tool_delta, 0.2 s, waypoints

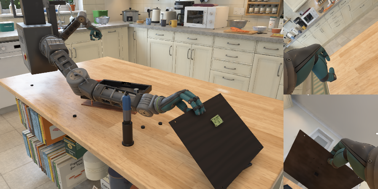R 193 352 700, 68 31 -66, 28 -95 -15, 0, tips 16 45 122, 20 55 125, 4 55 125, -13 54 123. L -387 327 1994, 0 100 0, -74 0 -67, 16, tips 17 -25 107, 17 -68 107, 6 -43 74, -10 -41 66. Base. Camera 521, 0 38 92, 100 1 0

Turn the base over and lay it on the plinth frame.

R500488505500500500500t499522488i500478489m500495497r500497499 L500500500500500500501t500500500i500500500m500500499r500500500 B500500500
